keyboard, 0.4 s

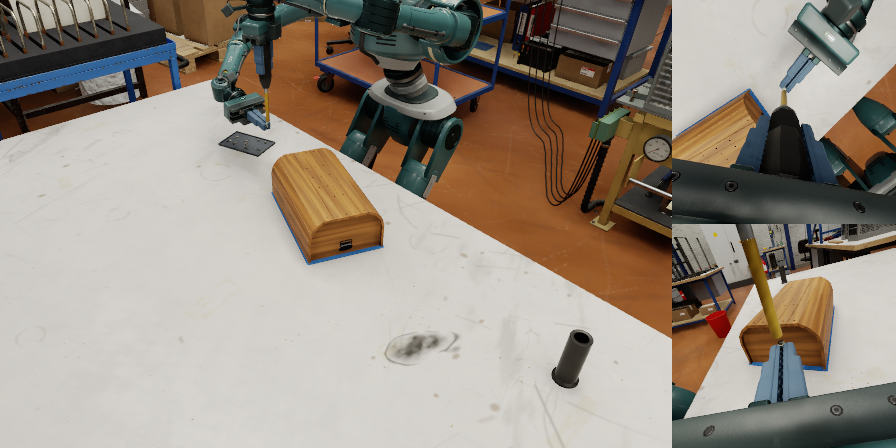R -184 683 1352, 65 17 -74, -75 0 -66, 2. L -173 517 1343, 0 100 0, 41 0 91, 31. Base. Camera 1586, 1 60 80, 100 -1 0

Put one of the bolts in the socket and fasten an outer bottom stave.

R> d3 r5 s2 L> x31
